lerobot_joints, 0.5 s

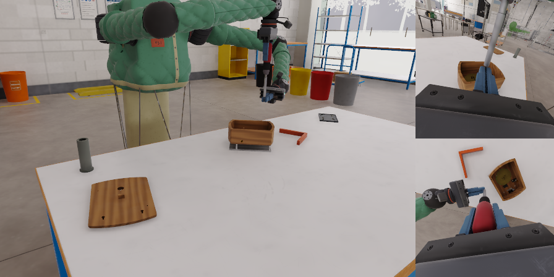R joints 93 4 -82 99 -86 97 -114, 613 256 361, 0 0 -100, 49 -87 0, 35. L joints 46 80 -76 124 12 22 -129, 609 267 177, 42 -90 -11, -91 -42 1, 2. Torso joints 680. Camera 1578 -705 477, -78 53 -34, 56 83 1
{"right_j1.pos": 93.1, "right_j2.pos": 4.3, "right_j3.pos": -81.7, "right_j4.pos": 99.1, "right_j5.pos": -85.9, "right_j6.pos": 97.5, "right_j7.pos": -113.8, "right_grip.pos": 32, "left_j1.pos": 46.4, "left_j2.pos": 79.5, "left_j3.pos": -75.7, "left_j4.pos": 123.7, "left_j5.pos": 11.7, "left_j6.pos": 21.8, "left_j7.pos": -128.6, "left_grip.pos": 2, "t1.pos": 680.2}

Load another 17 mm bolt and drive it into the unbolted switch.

{"right_j1.pos": 93.1, "right_j2.pos": 4.3, "right_j3.pos": -81.7, "right_j4.pos": 98.9, "right_j5.pos": -85.8, "right_j6.pos": 97.6, "right_j7.pos": -113.9, "right_grip.pos": 1, "left_j1.pos": 46.4, "left_j2.pos": 79.5, "left_j3.pos": -75.7, "left_j4.pos": 123.6, "left_j5.pos": 11.6, "left_j6.pos": 21.9, "left_j7.pos": -128.5, "left_grip.pos": 13, "t1.pos": 680.3}
